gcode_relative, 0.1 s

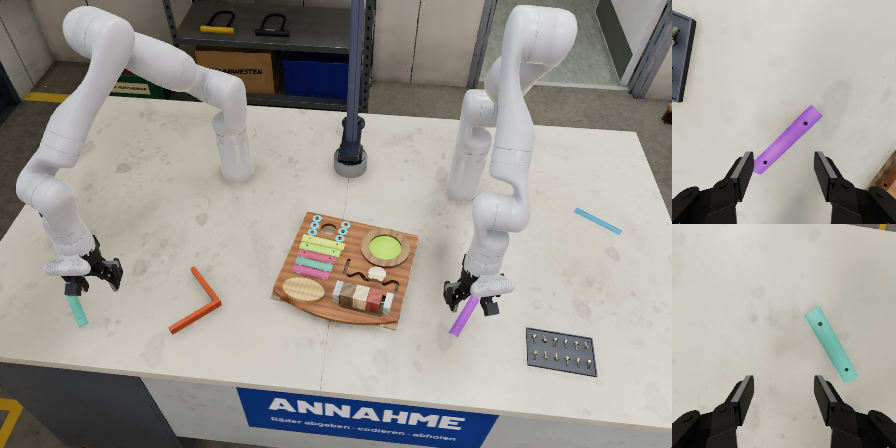R 535 -545 62, -1 0 -100, 13 -99 0, 64. L 487 319 57, 0 0 -100, 27 -96 0, 64. Camera 1191 87 1103, -65 -7 -75, -11 99 0

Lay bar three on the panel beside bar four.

T1 G91 G1 X8.5 Y-15.0 Z-1.5 A0.1 B0.1 C-2.7 S63.9
